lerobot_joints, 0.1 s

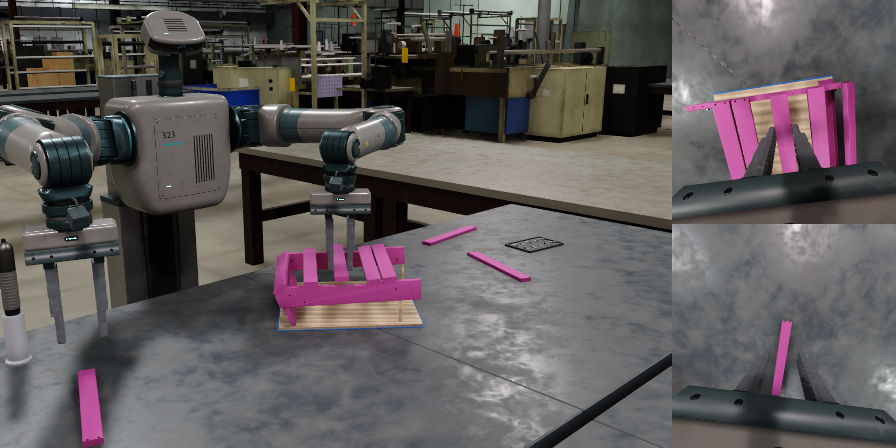R joints 104 42 -116 41 -70 88 17, 741 -559 166, 0 1 -100, -35 -93 -1, 48. L joints 93 21 -92 89 93 -88 28, 646 58 115, 0 -1 -100, -63 -77 1, 29. Torso joints 607. Base. Camera 1748 -940 582, -72 65 -24, 67 74 -1
{"right_j1.pos": 104.4, "right_j2.pos": 41.9, "right_j3.pos": -116.2, "right_j4.pos": 40.6, "right_j5.pos": -70.4, "right_j6.pos": 87.5, "right_j7.pos": 16.6, "right_grip.pos": 38, "left_j1.pos": 93.0, "left_j2.pos": 20.8, "left_j3.pos": -92.4, "left_j4.pos": 88.6, "left_j5.pos": 92.8, "left_j6.pos": -88.0, "left_j7.pos": 28.2, "left_grip.pos": 23, "t1.pos": 606.9, "forward.pos": 0.0, "left.pos": 0.0, "turn_left.pos": 0.0}

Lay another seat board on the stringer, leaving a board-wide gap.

{"right_j1.pos": 104.4, "right_j2.pos": 42.0, "right_j3.pos": -116.2, "right_j4.pos": 40.6, "right_j5.pos": -70.4, "right_j6.pos": 87.5, "right_j7.pos": 16.6, "right_grip.pos": 38, "left_j1.pos": 92.6, "left_j2.pos": 20.8, "left_j3.pos": -92.6, "left_j4.pos": 88.5, "left_j5.pos": 92.3, "left_j6.pos": -87.7, "left_j7.pos": 28.2, "left_grip.pos": 0, "t1.pos": 606.9, "forward.pos": 0.0, "left.pos": 0.0, "turn_left.pos": 0.0}
